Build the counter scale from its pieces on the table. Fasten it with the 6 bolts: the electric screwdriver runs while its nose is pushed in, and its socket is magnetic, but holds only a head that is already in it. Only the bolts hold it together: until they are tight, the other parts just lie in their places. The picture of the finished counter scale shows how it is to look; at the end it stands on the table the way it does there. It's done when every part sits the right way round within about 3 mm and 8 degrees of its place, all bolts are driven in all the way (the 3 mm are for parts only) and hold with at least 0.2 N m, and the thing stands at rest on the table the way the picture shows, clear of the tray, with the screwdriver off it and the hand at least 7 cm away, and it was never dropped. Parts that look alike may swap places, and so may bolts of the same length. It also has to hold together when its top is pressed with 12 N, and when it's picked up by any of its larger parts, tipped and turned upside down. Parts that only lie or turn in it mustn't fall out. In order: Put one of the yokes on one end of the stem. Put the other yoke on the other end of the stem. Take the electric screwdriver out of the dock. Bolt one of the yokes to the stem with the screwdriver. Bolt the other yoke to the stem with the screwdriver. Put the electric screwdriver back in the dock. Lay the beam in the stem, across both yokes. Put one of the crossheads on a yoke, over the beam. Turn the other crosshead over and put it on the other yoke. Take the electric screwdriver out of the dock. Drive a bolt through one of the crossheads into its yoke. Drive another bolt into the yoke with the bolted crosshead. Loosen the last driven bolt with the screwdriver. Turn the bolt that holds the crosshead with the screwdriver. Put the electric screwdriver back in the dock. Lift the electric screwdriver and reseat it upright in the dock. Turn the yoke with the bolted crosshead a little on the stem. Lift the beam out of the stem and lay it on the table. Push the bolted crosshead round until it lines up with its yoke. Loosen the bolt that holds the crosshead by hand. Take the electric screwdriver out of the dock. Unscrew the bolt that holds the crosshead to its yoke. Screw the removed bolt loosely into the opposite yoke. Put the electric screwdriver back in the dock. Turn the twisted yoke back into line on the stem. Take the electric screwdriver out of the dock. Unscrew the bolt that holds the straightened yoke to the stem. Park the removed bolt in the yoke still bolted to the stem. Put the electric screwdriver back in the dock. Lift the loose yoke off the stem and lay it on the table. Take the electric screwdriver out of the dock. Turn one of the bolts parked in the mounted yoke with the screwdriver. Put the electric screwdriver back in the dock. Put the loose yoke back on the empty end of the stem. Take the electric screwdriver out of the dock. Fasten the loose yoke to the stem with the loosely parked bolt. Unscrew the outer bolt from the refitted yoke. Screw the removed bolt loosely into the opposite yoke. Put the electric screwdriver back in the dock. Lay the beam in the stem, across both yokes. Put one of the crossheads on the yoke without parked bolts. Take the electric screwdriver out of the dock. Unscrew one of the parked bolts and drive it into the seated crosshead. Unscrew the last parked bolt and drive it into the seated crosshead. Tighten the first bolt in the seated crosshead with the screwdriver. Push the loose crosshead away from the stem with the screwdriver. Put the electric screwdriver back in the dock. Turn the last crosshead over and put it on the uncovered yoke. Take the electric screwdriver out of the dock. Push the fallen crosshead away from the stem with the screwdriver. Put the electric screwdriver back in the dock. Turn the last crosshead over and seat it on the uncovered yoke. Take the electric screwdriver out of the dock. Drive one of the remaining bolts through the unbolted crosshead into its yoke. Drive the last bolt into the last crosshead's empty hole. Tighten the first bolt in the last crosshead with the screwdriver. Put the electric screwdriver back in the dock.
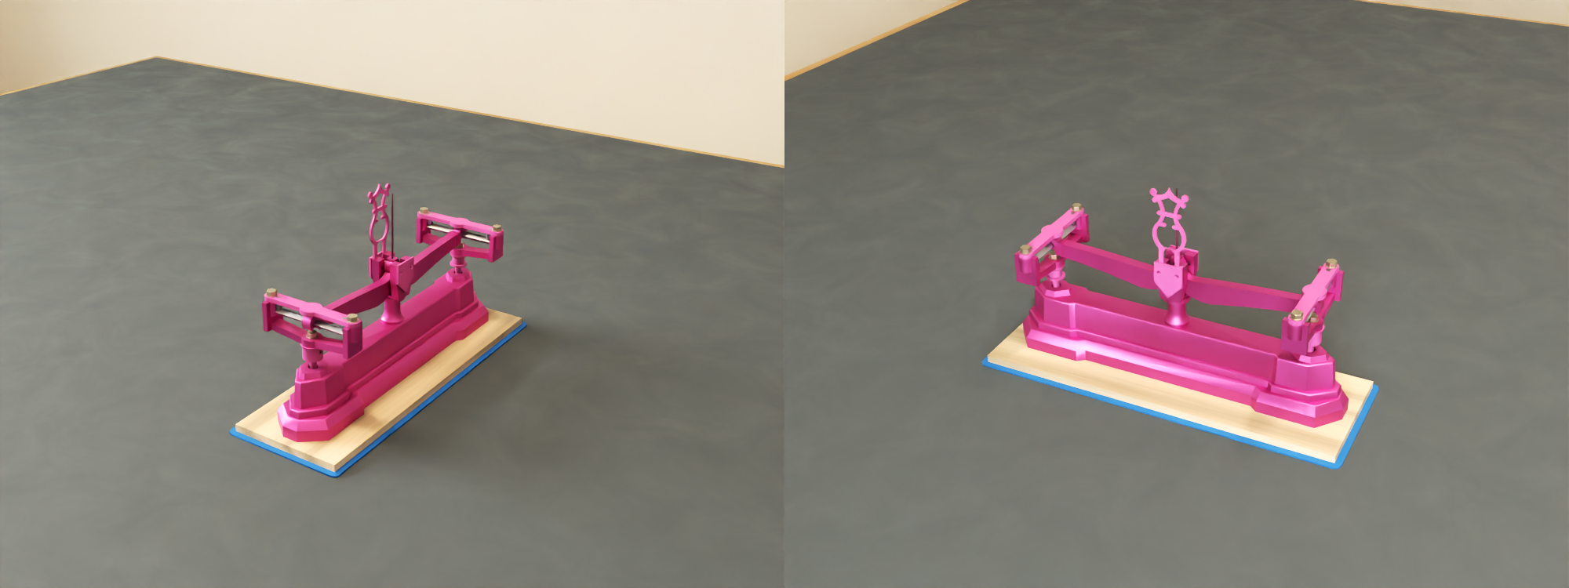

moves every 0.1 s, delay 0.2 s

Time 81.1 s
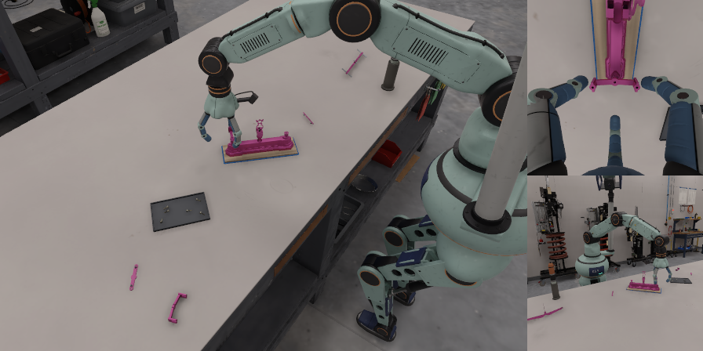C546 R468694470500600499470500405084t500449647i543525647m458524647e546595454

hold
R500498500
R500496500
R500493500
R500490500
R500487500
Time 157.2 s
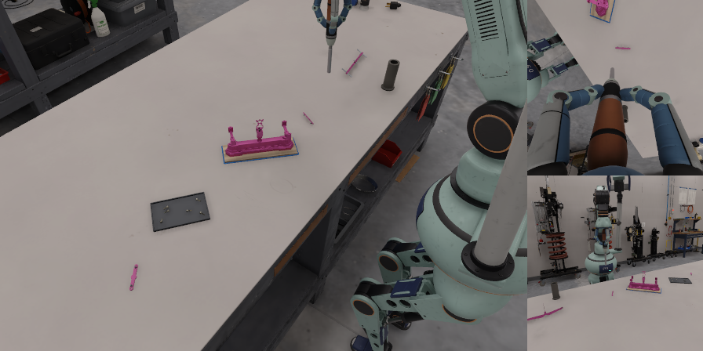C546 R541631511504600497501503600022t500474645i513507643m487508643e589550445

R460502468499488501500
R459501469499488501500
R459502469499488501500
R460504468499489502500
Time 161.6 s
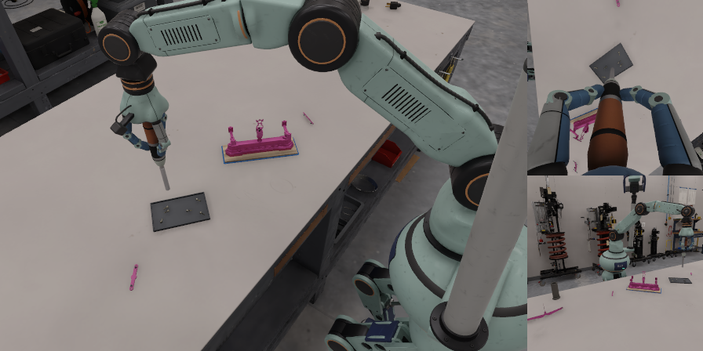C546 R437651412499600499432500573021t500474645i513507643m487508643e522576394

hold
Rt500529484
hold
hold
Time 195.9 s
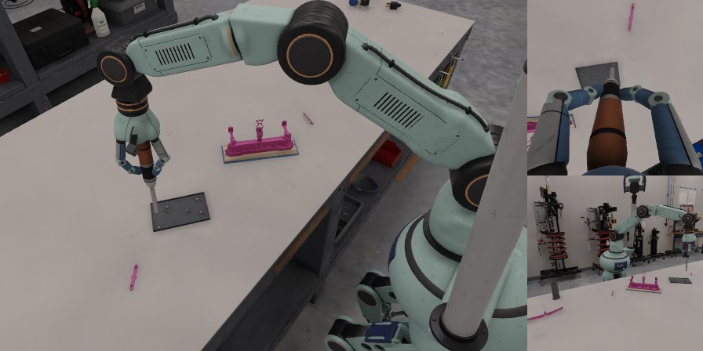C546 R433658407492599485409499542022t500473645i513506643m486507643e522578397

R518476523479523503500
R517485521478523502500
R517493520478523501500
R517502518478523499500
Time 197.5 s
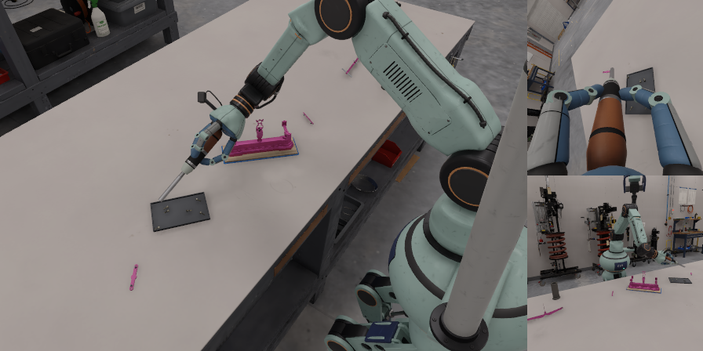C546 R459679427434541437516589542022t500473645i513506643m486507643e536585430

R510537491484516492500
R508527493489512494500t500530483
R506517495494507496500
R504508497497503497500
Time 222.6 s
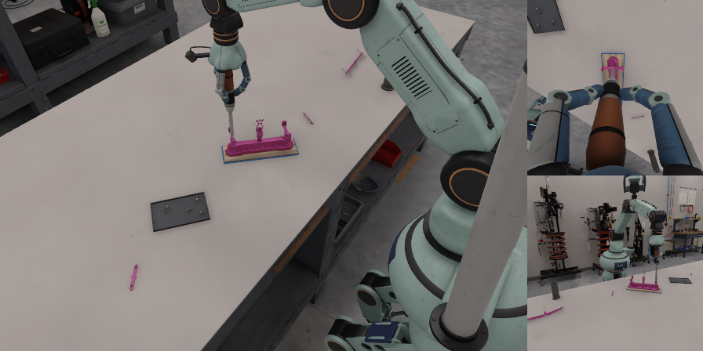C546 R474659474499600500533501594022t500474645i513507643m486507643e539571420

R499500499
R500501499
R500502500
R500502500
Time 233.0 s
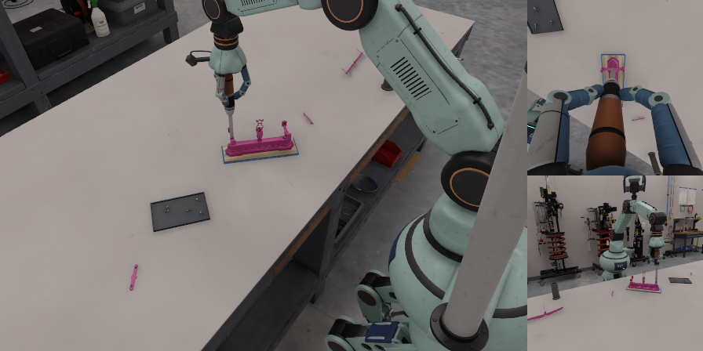C546 R474662473499600499533501594022t500474645i513507643m486507643e539573421

hold
R500505500
Rt500528485
hold
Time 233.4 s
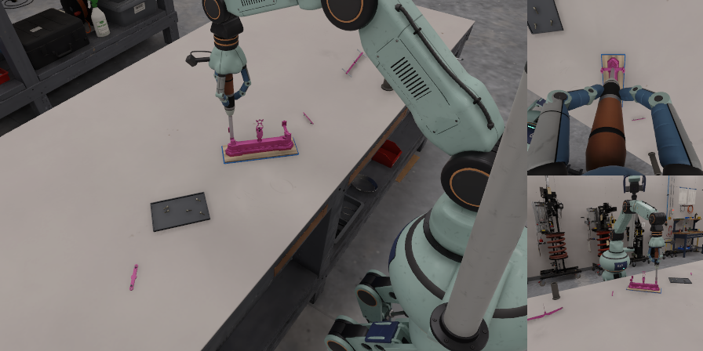C546 R474662473499600499533501594022t500474645i513507643m486507643e539573421

R500505500
Rt500529484
hold
Rt500528485
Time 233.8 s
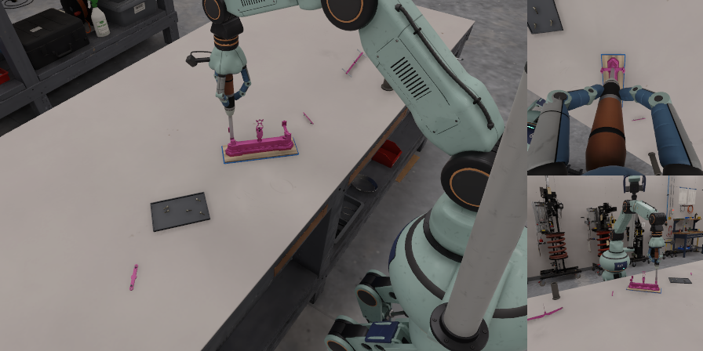C546 R474662473499600499533501594022t500474645i513507642m486507643e539573421

hold
hold
Rt500529484
R500505500
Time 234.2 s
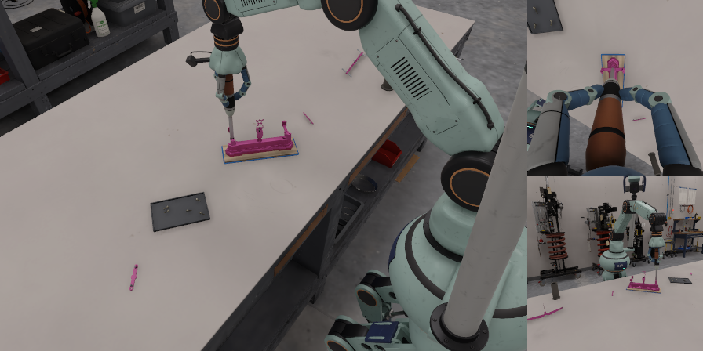C546 R474662473499600499533501594022t500474645i513507643m486507643e539573421

hold
Rt500528485
R500505500
hold
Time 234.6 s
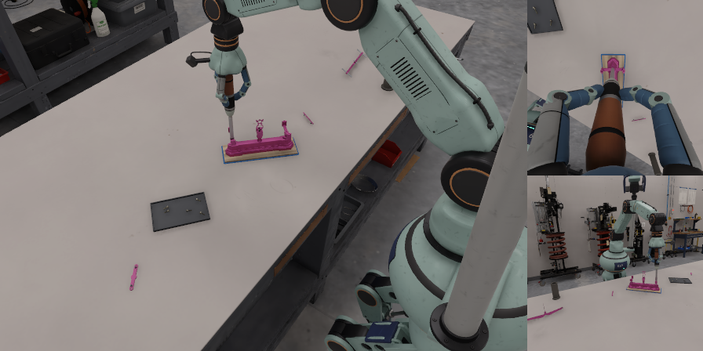C546 R474663473499600499533501594022t500474645i513507643m486507643e539573421

R500503500t500529484
R499499500
R499497500
R500499500
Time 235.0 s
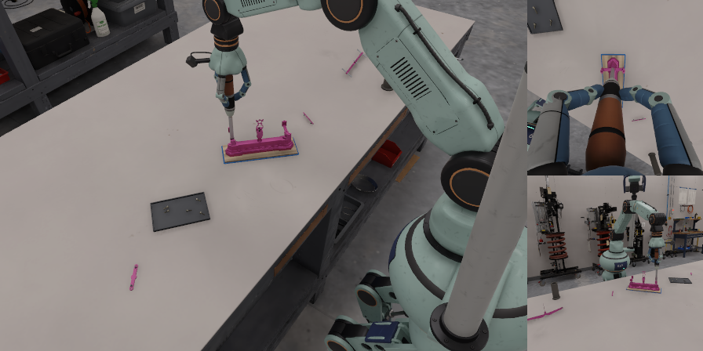C546 R474662473499600499533501594022t500474645i513507643m486507643e539573421

hold
hold
hold
hold
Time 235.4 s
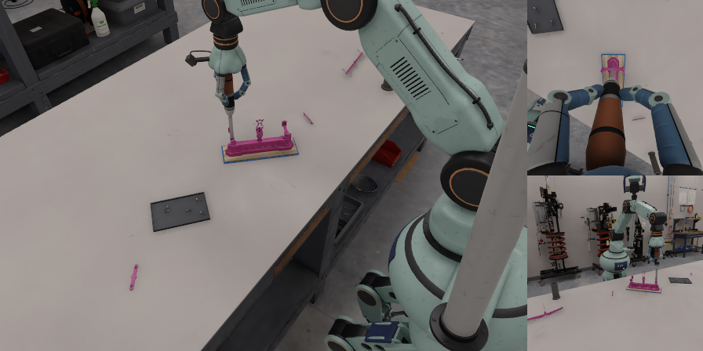C546 R474662473499600499533501594022t500474645i513507643m486507643e539572421

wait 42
Rm522483482
hold
hold
hold
hold
hold
hold
hold
hold
hold
hold
hold
hold
hold
hold
hold
hold
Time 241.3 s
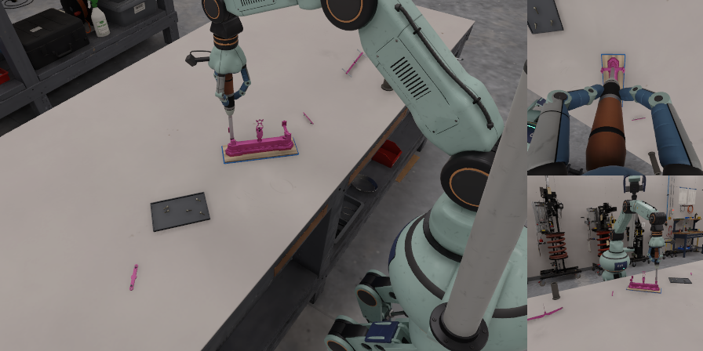C546 R474662473499600499533501594022t500474645i513507643m486507643e539572421

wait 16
R500501500
R500503500
R500507500
R500510500
hold
Rt500528485m521482483
hold
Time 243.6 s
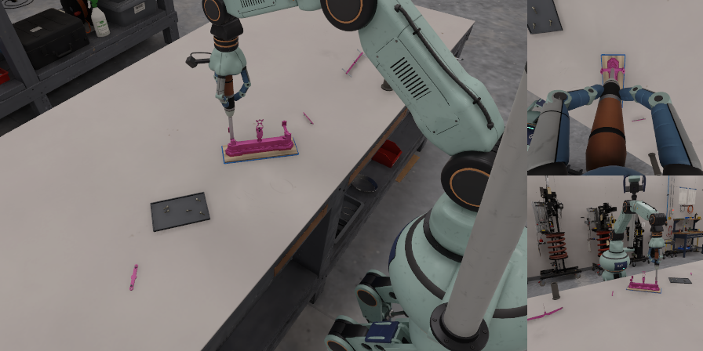C546 R474663473499600500533501594021t500474645i513507642m487507642e538573421

R500505500
R500501500
R500498500
R499497500i476483481
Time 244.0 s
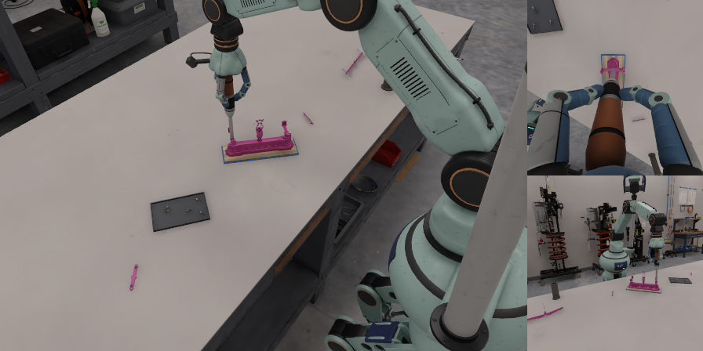C546 R474663473499600499533501594022t500473645i514506643m488508642e539573421

R499498500t500529484i474484480m517480484
Rt500530483m518481483
Rm519481483
Rt500530484
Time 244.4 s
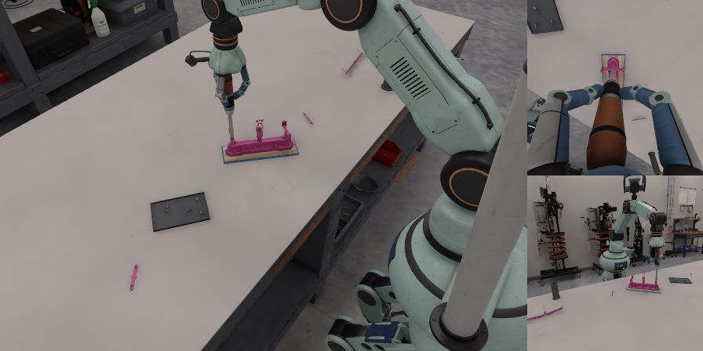C546 R474662473499600499533501594022t500473645i514506643m488507643e539573421

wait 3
Rm519480483
hold
R500500500
R501503500t500529484
R501509501i475484481
hold
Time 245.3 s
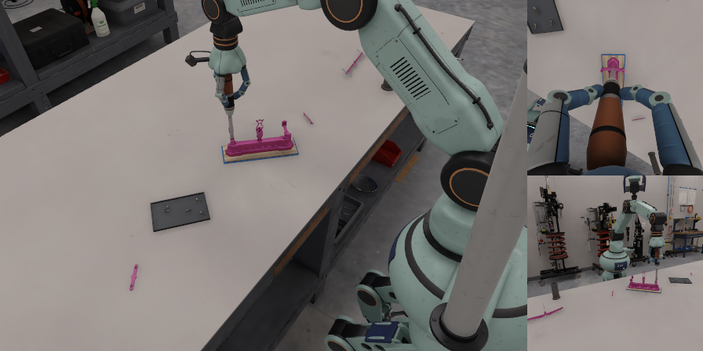C546 R474662473499600500533501594022t500473645i514506643m488507643e539573421

R500500500t500529485
R500495500i473486480m516479484
Ri470490480m511475485
R500499500t500531483m517476483
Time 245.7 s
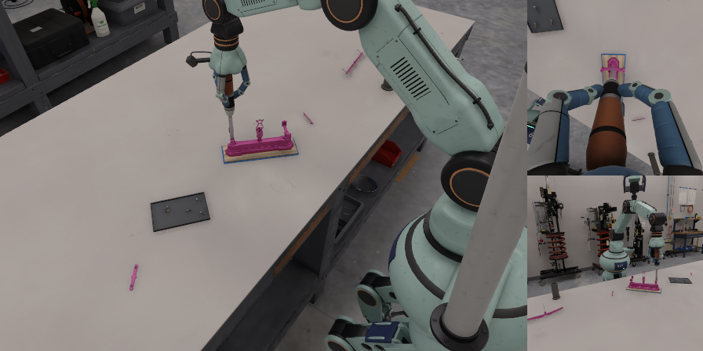C546 R474662473499600499532501595022t500473645i516503643m490510642e539573421

Ri475487481m519477482
Rt500530484i477487482m520477481
hold
hold
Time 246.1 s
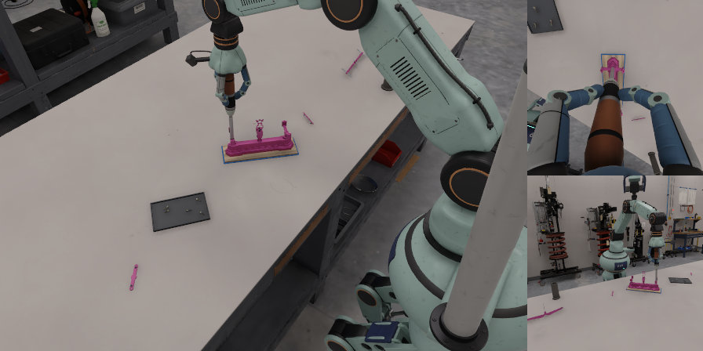C546 R474662473499600499533501594022t500473645i512506642m486508643e539572421

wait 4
Rm521476480
hold
Ri477488483
hold
Ri478488483
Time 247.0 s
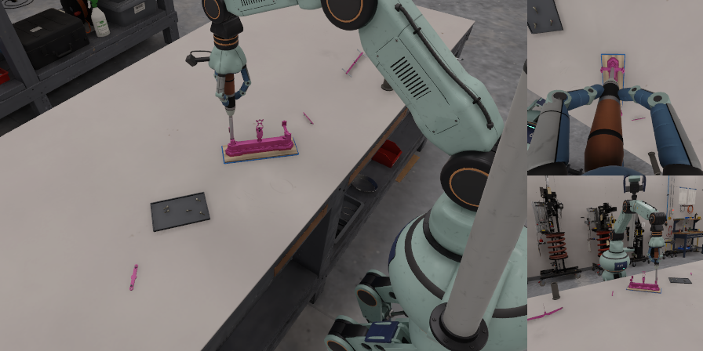C546 R474662473499600500533501594022t500473645i512506642m486508643e539572421

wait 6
Ri478488484m521476479
hold
Rm521475479
hold
Rt500529484
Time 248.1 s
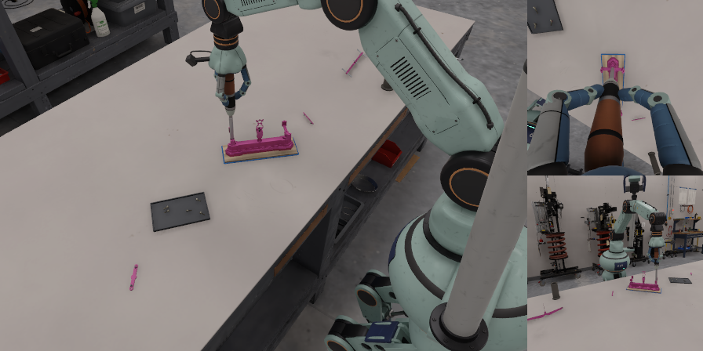C546 R474662473499600500533501594022t500473645i512506642m486508643e539572421

Ri479489484
hold
hold
hold
hold
Ri479489485
Rm522475478
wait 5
Ri480489485
hold
hold
Ri480490486
hold
hold
Rm522475477
hold
hold
hold
R500498500
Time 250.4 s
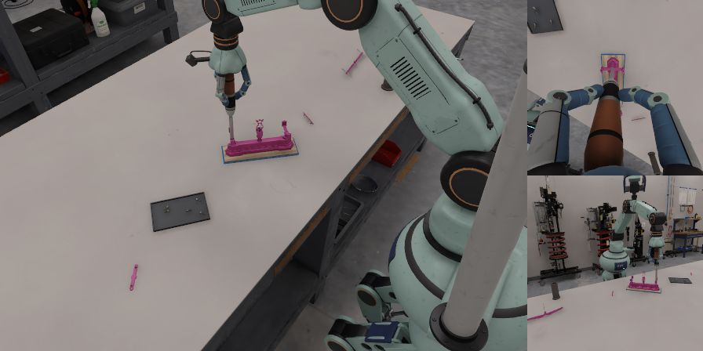C546 R474662473499600500533501594022t500473645i512506642m485507643e539572421

R500497500
R500494500t500530484
R500490500i481490487
R500486499
R501487499500500499500t500529484m524475477
R501487500
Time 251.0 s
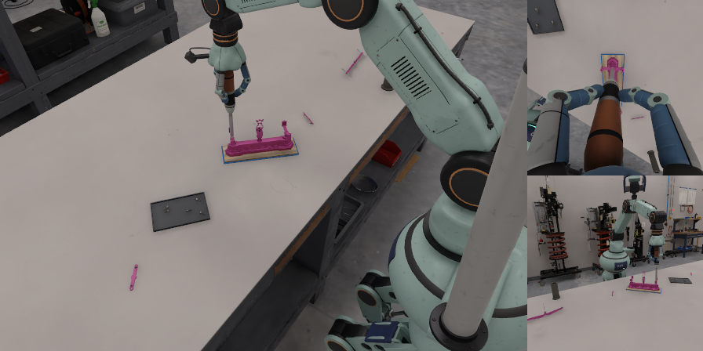C546 R474659473499600500533501594022t500473645i511507642m484507643e539571420

R500488501
R500490501500500499500i482489487
R501493500m524475476
hold
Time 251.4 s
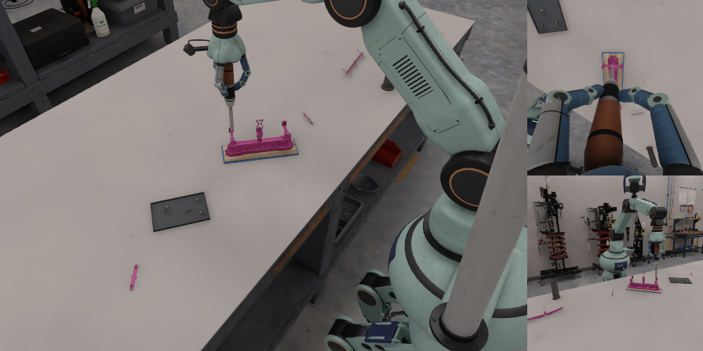C546 R474654474500600500533500594022t500473645i511507642m484507643e540571420

R500498500
Ri483490487
Ri483490488
Rm525475476
hold
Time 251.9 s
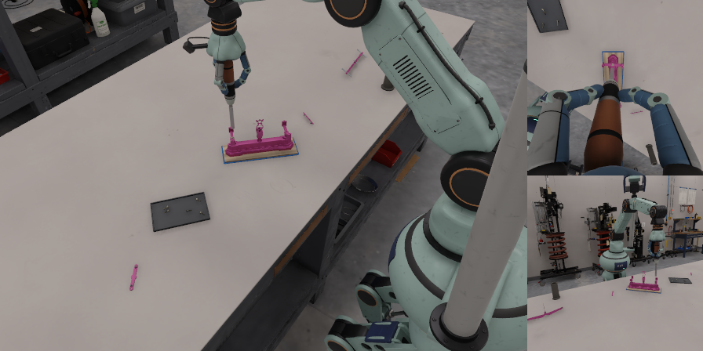C546 R474653474500600500533500594022t500473645i511506642m484507643e540571420

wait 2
Rt499529484
Rt499529484
Rt499529484i484489488
Rt499529484
Ri484490489
Rt499529485
Rt499529485
Rt499529484m525475475
Rt499529484
Rt499529484
Rt499529485
Rt499529485
Rt499529484
Rt499529484i485490489m526475475
Rt499529484
Rt499529485
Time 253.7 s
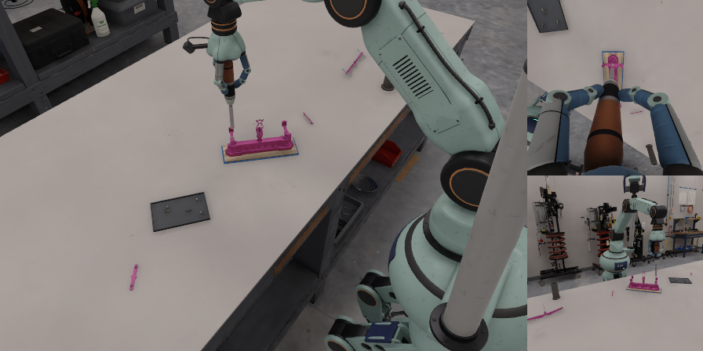C546 R474653474500600500533500594022t500473645i511506642m485507643e540571420

Rt499529485
Rt499529485
Rt499529484
Rt499529484m526475474
Rt499529484
Rt499529485i485490490
Rt499529485m526475475
Rt499529485
Rt499529484m526475474
Rt499529484
Rt499529484
Rt499529484
Rt499529484
Rt499529484i486491490
Rt499529484
Rt499529484
Rt499529484
Rt499529484
Rt499529484
Rt499529484
Rt499529484
Rt499529484
Rt499529484
Rt499529484
Rt499529485i486491491
Rt499529484
Rt499529484
Rt499529484
Rt499529484i487491491
Rt499529484
Rt499529484
Rt499529484
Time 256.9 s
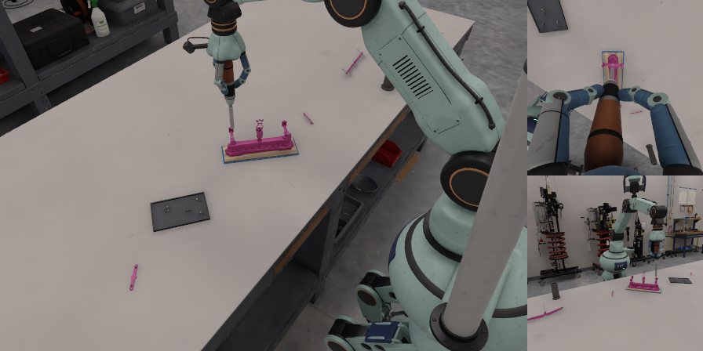C546 R474653474500600500533500594022t500473645i512506643m485507643e540571420

Rt499529484
Rt499529484
Rt499529484
Rt499529484
Rt499529484
Rt499529485
Rt499529485
Rt499529485
Rt499529484
Rt499529484
Rt499529485i487492492
Rt499529485
Rt499529485
Rt499530484m526475473
Rt499530484i488492492
Rt498529484m526475474
Rt498529485
R500498500t498529484
R500496500t499530484
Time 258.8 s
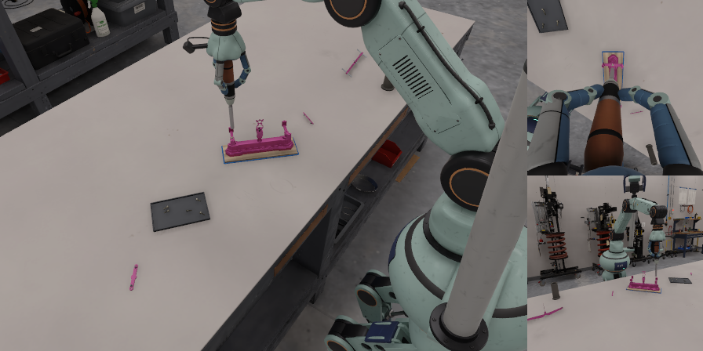C546 R474653474500600500533500594022t500473645i512506643m485508643e540571420

R500493500t499530484
R499491498499498500500t499529484
R496489495499495500500t499529485
R491488489500491500500t499530484m526474473
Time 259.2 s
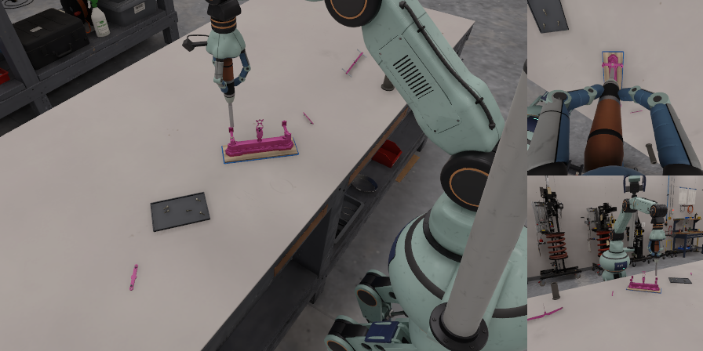C546 R474651474500600500533500595022t500473645i512506643m485508643e540570419

R485488482500485500500t499530484
R480489475500479500500t499529484m526474474
R475492470500474501500t499529485m525474474
R472494466500471501500t499529484
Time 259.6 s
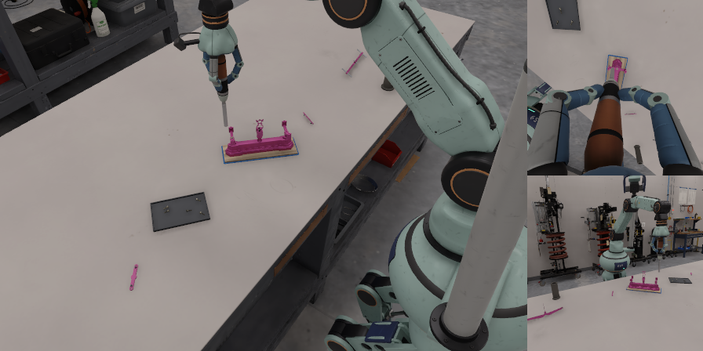C546 R468646466500600500510500600022t500473645i512506643m485508643e538570416

R471498464500469500500t499530484m526474473
R471501463500469500500t499530484
R471505463500470500500t499529485m525474474
R471507463500470500500t499529485
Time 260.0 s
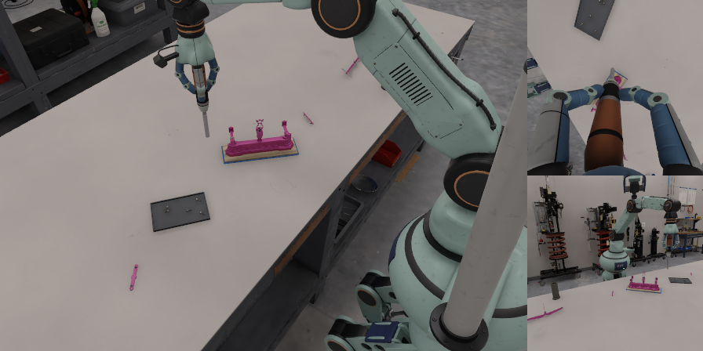C546 R455645450500600500464500593022t500473645i512506643m485508643e532572410

R472509463499470500500t499529484
R473511465499471500500t499530484i487493492m526474473
R475511470500475501500t499530484
R481508476500481501500t499529484m525474474
